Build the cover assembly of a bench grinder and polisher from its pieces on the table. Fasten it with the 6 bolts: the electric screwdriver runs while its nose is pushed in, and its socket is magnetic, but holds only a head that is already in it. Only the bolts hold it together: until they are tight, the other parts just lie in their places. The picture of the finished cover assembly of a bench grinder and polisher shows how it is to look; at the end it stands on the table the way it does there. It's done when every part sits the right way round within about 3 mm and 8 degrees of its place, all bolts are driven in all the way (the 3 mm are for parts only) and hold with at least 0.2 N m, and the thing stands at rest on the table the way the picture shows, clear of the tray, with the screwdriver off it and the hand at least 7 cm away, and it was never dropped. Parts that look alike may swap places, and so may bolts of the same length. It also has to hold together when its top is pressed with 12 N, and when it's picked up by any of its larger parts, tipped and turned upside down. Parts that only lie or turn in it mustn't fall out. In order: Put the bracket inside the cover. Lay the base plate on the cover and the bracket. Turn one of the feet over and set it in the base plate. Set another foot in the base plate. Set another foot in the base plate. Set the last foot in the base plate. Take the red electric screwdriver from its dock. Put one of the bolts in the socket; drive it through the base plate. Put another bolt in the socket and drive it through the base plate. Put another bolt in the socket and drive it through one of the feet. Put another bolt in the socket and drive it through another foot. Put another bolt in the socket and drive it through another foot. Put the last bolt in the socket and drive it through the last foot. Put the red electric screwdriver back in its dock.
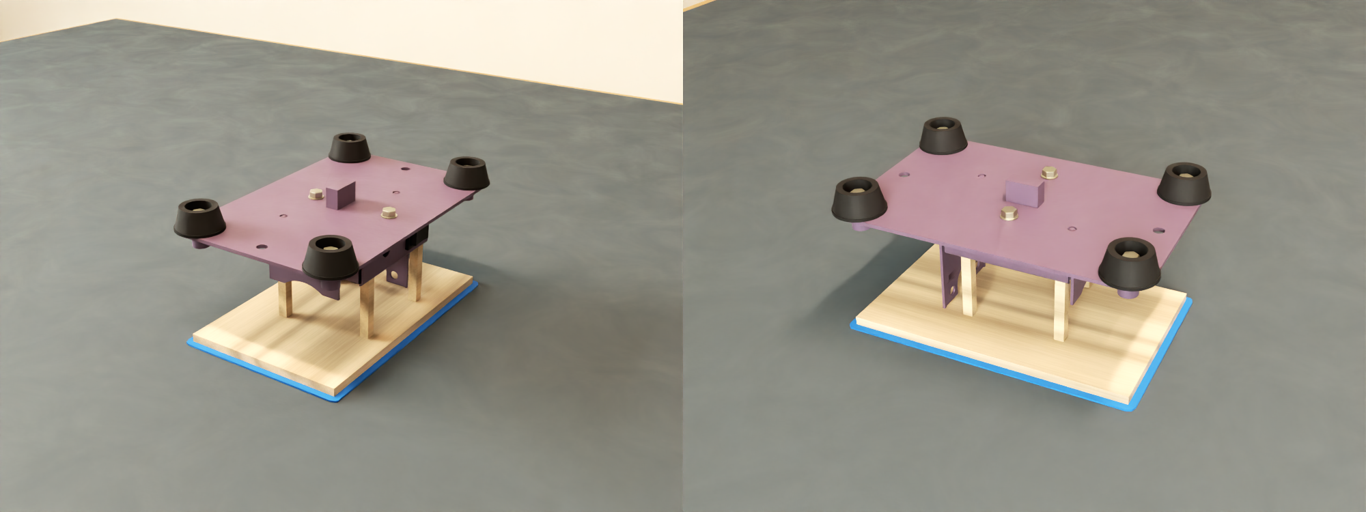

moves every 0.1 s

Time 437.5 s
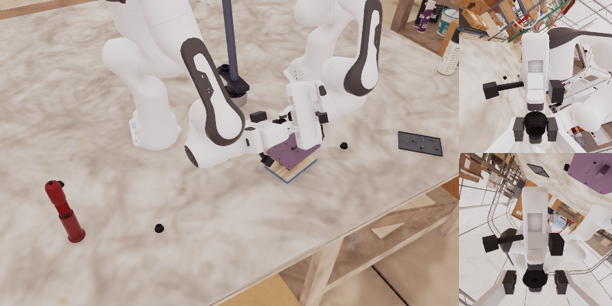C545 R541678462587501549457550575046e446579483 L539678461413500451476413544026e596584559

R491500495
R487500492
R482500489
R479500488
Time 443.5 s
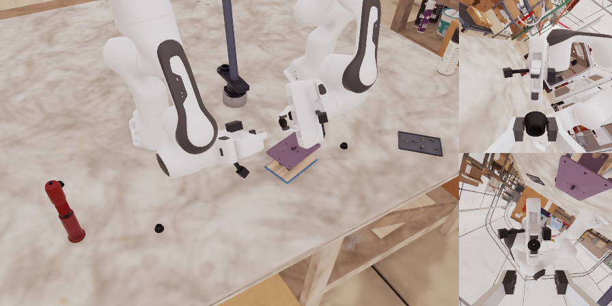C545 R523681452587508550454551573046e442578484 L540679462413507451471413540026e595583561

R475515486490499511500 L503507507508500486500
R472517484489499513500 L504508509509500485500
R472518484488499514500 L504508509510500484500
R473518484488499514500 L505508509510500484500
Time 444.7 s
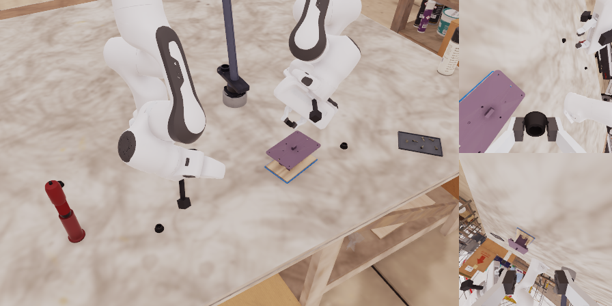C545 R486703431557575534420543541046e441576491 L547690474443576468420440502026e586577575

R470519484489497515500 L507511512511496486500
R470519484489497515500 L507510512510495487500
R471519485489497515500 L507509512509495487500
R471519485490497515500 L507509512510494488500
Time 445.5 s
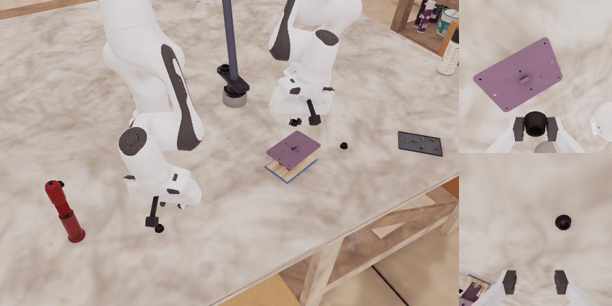C545 R460718416516598510404513523046e437579481 L553699485480597489407478470026e586576577

R476515486492497512500 L508512516507488491500
R481512490493498510500 L509511516507487492500
R487508494495498507500 L509511515506486494500
R493505497497499504500 L509512515505485495500
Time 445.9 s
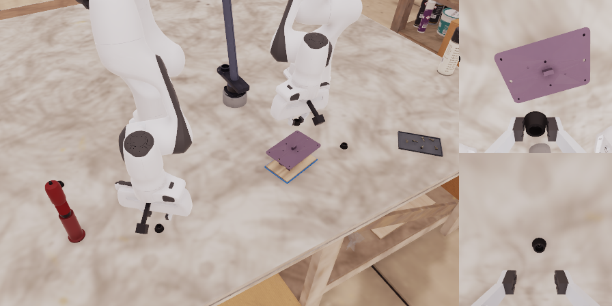C545 R452723411501600501402501518046e435581475 L557704492494600496413493450026e586576577

R497503499 L508513516504484496500
R499501500499500500500 L508514515503485497500
L506517511502489498500
L503518507501493499500
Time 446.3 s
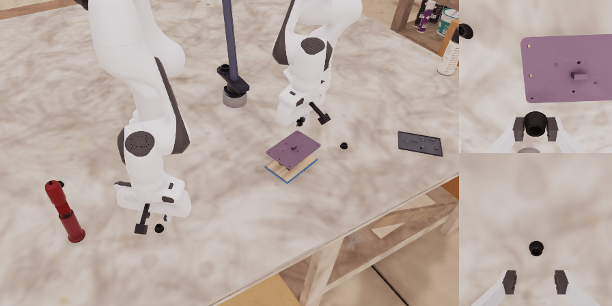C545 R451724410500600500402500518046e435582475 L560710498499600500426499433026e586577575

L502518504500497499500
L501515501
L500510500500500500500
L500505500
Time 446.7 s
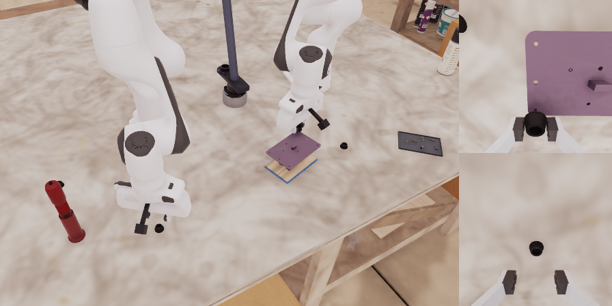C545 R451724410500600499402500518046e435582475 L560717499500600500428500431026e586579569

hold
hold
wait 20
L500501500
L500502500
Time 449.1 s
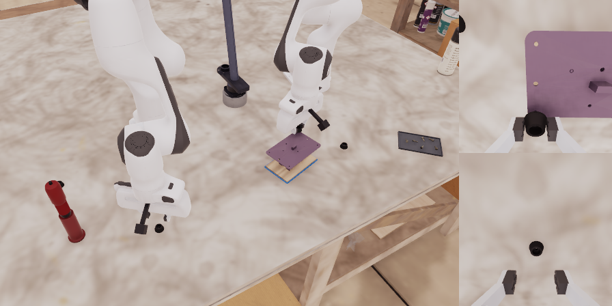C545 R451724410500600500402500518046e435582475 L561717499500600500428500430026e586579569

L500503500
L500505500
L500505500
L500505500
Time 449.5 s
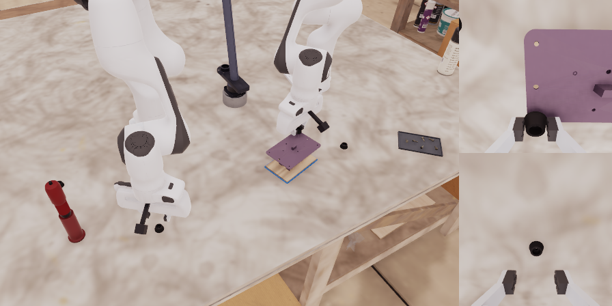C545 R451724410500600500402500518046e435582475 L561719499500600500428500431026e586580567

L500503500
L500502501
hold
hold
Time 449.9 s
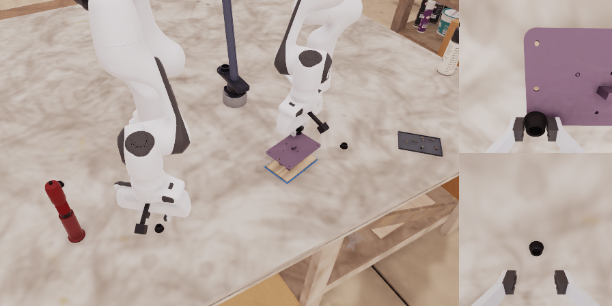C545 R451724410500600499402500518046e435582475 L561720499500600500428500430026e586580566

L500500500500500500515
L500500500500500500512
hold
hold
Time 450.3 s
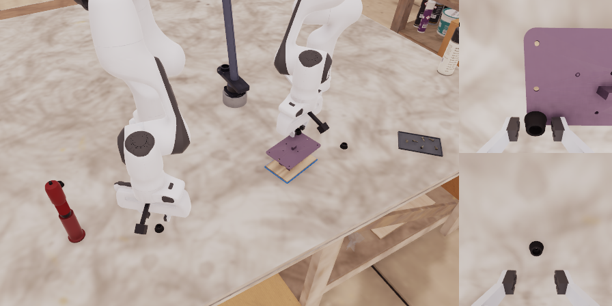C545 R451724410500600500402500518046e435582475 L561720499500600500428500430038e586580566

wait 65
R500502500
R500504500
R500509501
R500514501
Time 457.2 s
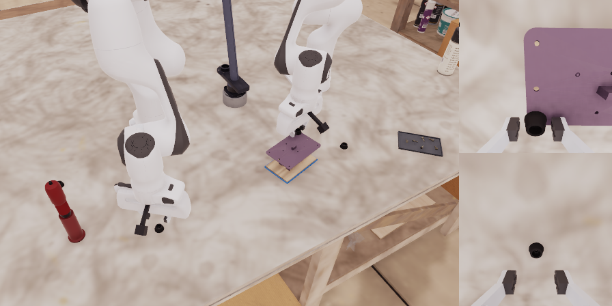C545 R451726410500600499402500518046e435583473 L561720499500600500428500430038e586580566

R499518501500500501500
R499519500
R500517500
R500514500
